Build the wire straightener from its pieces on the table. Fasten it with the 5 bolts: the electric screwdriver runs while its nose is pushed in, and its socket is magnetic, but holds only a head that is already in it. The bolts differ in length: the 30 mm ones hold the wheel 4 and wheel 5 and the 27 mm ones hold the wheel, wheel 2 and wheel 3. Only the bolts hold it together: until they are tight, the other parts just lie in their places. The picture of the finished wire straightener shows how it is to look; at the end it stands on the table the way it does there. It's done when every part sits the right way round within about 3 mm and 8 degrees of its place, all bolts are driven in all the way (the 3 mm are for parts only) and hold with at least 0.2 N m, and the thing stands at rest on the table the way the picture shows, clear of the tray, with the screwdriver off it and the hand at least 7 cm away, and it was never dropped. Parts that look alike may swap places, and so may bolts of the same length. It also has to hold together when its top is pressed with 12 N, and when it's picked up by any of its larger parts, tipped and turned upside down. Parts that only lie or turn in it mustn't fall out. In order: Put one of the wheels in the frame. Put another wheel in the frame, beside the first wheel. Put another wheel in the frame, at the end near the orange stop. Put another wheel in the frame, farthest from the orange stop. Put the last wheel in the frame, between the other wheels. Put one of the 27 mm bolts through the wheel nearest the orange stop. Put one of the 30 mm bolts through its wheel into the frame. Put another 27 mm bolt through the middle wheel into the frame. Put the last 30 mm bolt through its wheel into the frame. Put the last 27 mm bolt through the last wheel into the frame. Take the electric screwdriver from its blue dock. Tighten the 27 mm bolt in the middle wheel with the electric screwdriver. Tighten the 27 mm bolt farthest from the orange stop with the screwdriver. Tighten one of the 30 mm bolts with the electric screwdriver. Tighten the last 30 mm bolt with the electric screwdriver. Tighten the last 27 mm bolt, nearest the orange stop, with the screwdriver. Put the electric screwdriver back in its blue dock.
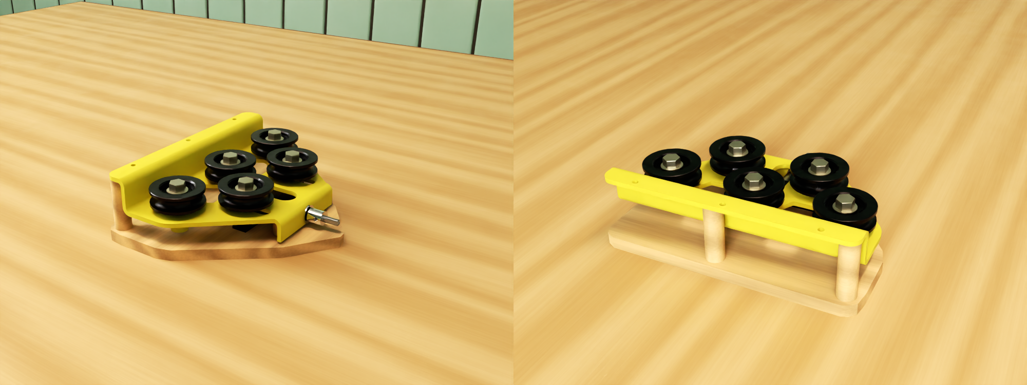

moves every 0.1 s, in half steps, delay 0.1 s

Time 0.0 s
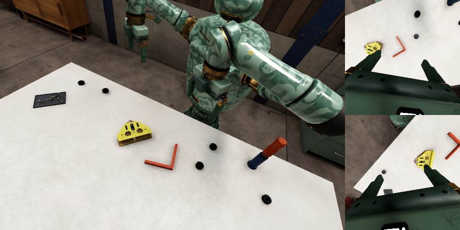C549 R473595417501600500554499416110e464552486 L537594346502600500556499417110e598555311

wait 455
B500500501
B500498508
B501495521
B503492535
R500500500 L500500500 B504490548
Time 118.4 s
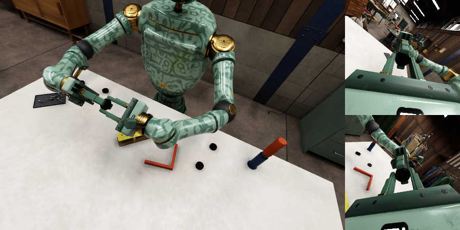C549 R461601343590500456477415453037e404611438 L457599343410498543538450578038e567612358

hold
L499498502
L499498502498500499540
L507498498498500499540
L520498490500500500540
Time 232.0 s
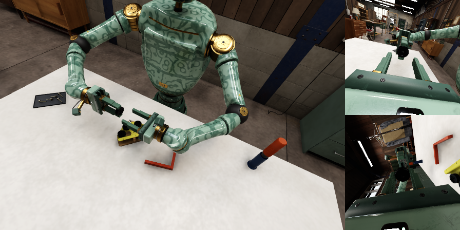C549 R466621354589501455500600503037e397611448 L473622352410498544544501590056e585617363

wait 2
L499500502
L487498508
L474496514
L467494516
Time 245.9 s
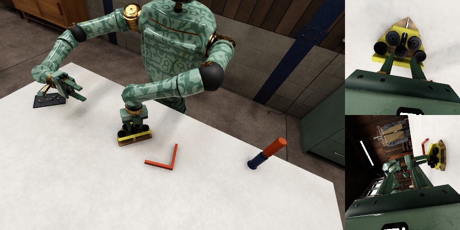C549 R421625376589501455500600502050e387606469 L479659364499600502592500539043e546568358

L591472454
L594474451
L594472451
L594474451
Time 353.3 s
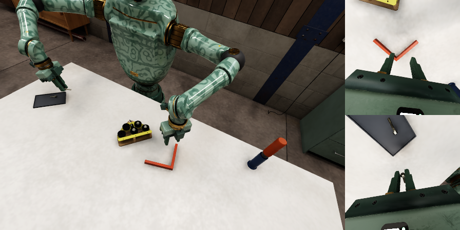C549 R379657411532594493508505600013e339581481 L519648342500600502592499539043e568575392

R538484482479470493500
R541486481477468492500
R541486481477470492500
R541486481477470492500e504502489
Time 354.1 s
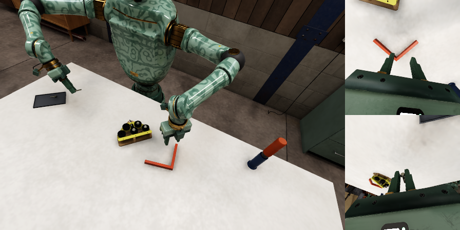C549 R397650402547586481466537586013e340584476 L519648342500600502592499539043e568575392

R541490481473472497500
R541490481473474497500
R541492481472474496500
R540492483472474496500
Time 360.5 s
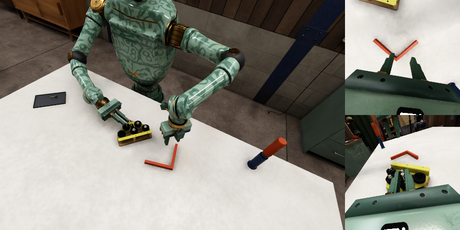C549 R467658371583521448446503416013e381639459 L519648342500600502592499539043e568575392

R499502504
R499502504
R497502503
hold
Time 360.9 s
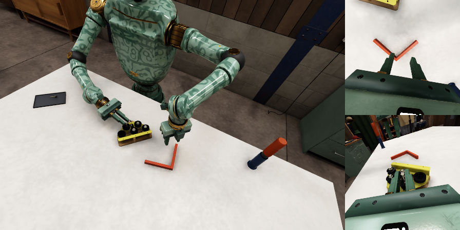C549 R467658371583521448446503416013e381639459 L519648342500600502592499539043e568575392

R496502501
hold
R496502499
R499502497
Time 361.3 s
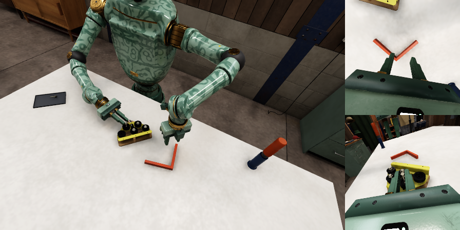C549 R466658371583521448446504416013e381639459 L519648342500600502592499539043e568575392

R501502496
hold
R503498499
R502500501
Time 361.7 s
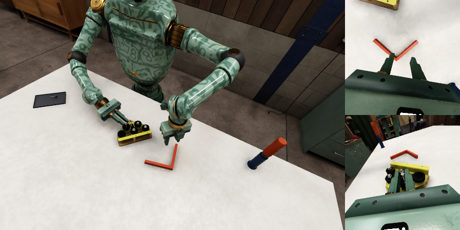C549 R466659370583522448446503416013e381638459 L519648342500600502592499539043e568575392

R501502503
R499502504
R499500504
hold
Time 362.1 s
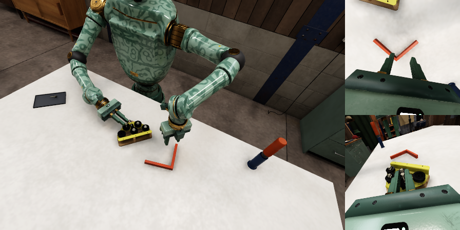C549 R466659371583522448446503416013e381639459 L519648342500600502592499539043e568575392

hold
hold
hold
R501504503
R499508502
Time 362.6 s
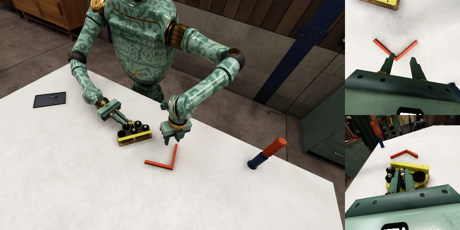C549 R467660371583522448446503416013e381639459 L519648342500600502592499539043e568575392

R500510500
R500510500
R500508500
R499508502
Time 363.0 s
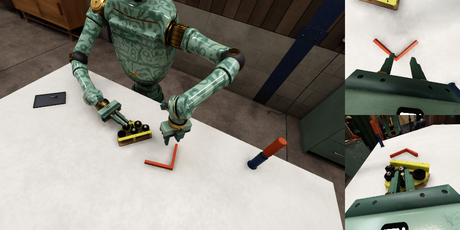C549 R466662371583522448446503416013e383640460 L519648342500600502592499539043e568575392

R499510502
R500510500
hold
hold
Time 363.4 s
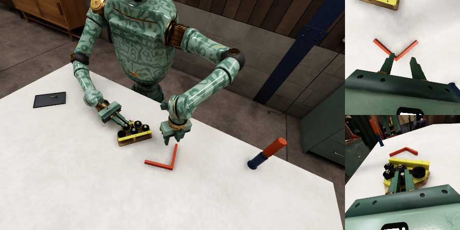C549 R466664371583522448446504416013e384641460 L519648342500600502592499539043e568575392

hold
hold
hold
hold
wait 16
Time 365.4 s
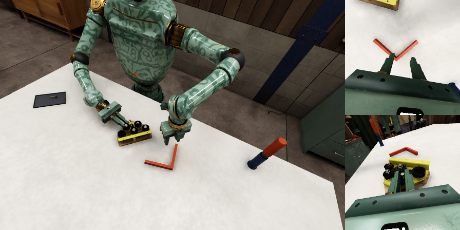C549 R466664371583522448446503416013e384641460 L519648342500600502592499539043e568575392

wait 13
R499500502500500500515
R499500502500500500507
hold
hold
R497488503
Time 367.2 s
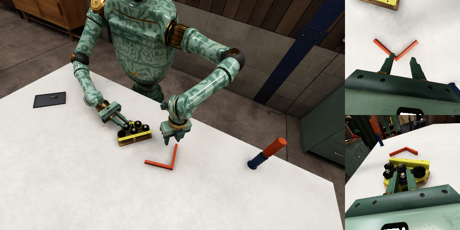C549 R466664371583522448446503416020e384641460 L519648342500600502592499539043e568575392

R486466510
R468454518500500506500
R449464524499500521500
R437480528501498532500e415420493
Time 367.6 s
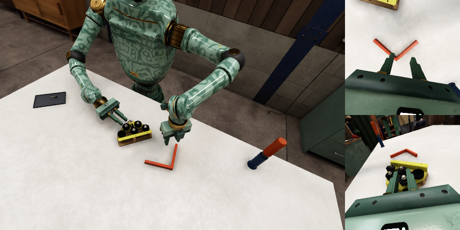C549 R462657373581525448446501416020e372633460 L519648342500600502592499539043e568575392

R429490528502498537500
R426498529503498539500
R425500533503496539500
R424502534505496540500
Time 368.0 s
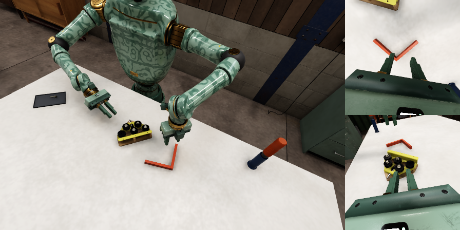C549 R447656379572546449448488416020e357617461 L519648342500600502592499539043e568575392

R422506534505496540500
R420508533505494540500
R420510535507492541500
R418508534507492539500
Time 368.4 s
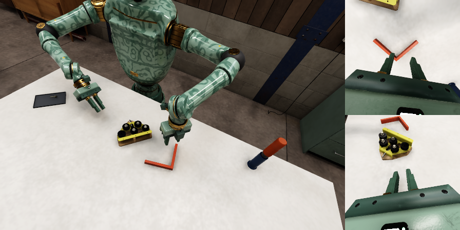C549 R430657386558566452456476413020e349605465 L519648342500600502592499539043e568575392

R418508534509492539500
R420506535509490539500
R421506536510490538500
R421508538512488538500e488448510
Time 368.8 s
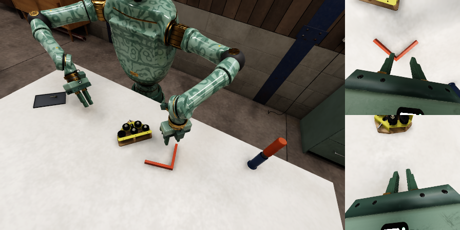C549 R413659394540582460469471410020e344594469 L519648342500600502592499539043e568575392

R421510538512488538500
R420510535514488539500
R419512537514488537500
R419510537515488535500
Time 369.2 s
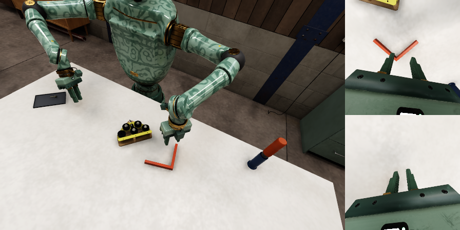C549 R396662402519593470484473405020e343585472 L519648342500600502592499539043e568575392

R419510537517488536500
R419510537517488536500
R417512536519488536500
R417512536520486535500
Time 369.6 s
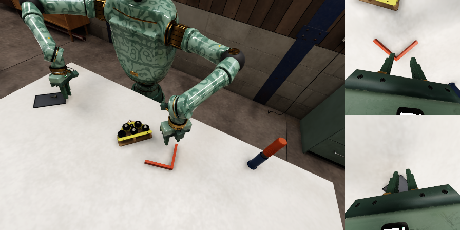C549 R379664410498598481498481402020e342579473 L519648342500600502592499539043e568575392

R415512536520486533500e506472494
R425510533519488530500
R442508526515492524500e501496496
R464506517511496517500
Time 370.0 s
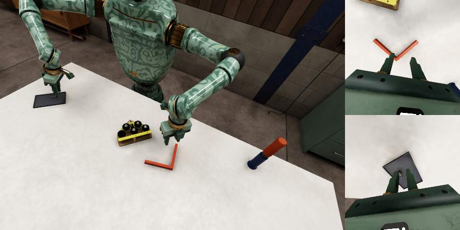C549 R362666417477597493510495401020e343576473 L519648342500600502592499539043e568575392

hold
R496498501
hold
hold
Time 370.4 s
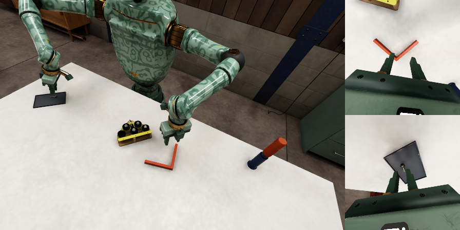C549 R359667418473596496511499401020e343576472 L519648342500600502592499539043e568575392

hold
hold
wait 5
R501504503500498500500
R502520501
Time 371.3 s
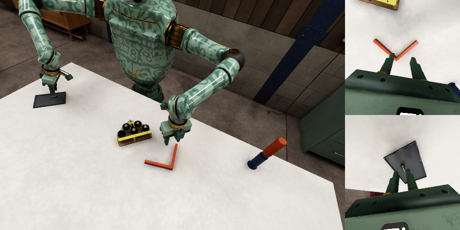C549 R359667418473596496511499401020e343576472 L519648342500600502592499539043e568575392

R504532499
R503536499
R500532500
R501524503
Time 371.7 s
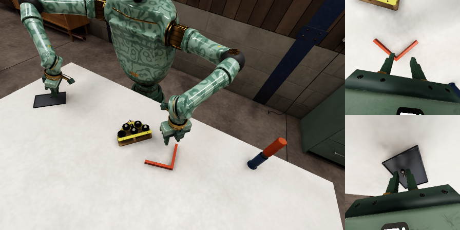C549 R359675418473596496512500401020e343581470 L519648342500600502592499539043e568575392

R502516501
hold
hold
R500500500500498500479
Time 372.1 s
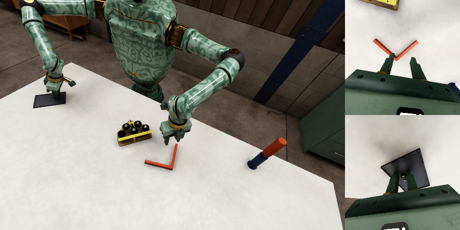C549 R360677418473596496512500401020e344582469 L519648342500600502592499539043e568575392

hold
hold
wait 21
R499494502
R499472502
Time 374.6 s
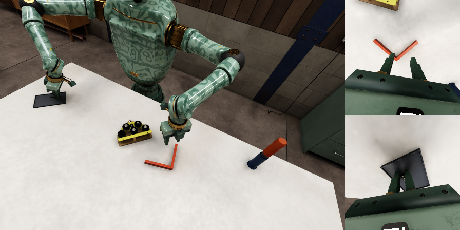C549 R360677418473596496513500401013e344582469 L519648342500600502592499539043e568575392

R499452502
R501446503
R501454503
R502474501500502500500
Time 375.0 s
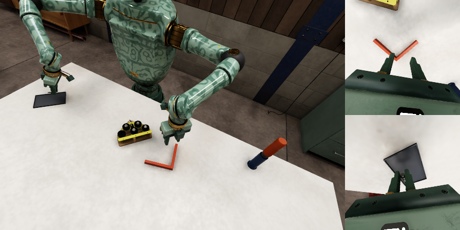C549 R360667418473596496513499401013e343576472 L519648342500600502592499539043e568575392

hold
hold
hold
hold
B500505500
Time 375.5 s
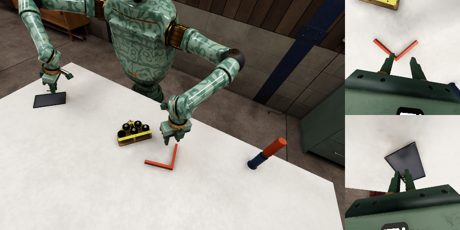C549 R360666418473596496512499401013e343575472 L519648342500600502592499539043e568575392

B500515500
B500528500
B500539500
B500546500
